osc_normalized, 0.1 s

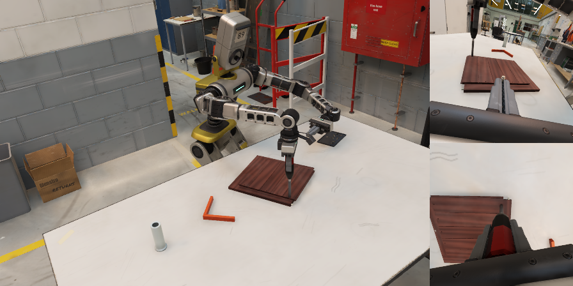R 567 -365 179, -1 0 -100, 30 -95 0, 32. L 494 6 122, -23 -96 -13, -97 23 0, 2. Base. Camera 1095 -1467 982, -55 68 -49, 81 58 -11

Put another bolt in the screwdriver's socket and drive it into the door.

[0.001, 0.000, 0.013, 0.000, 0.000, 0.000, 1.00, 0.000, 0.000, 0.000, 0.000, 0.000, 0.000, 1.00, 0.000, 0.000, 0.000]
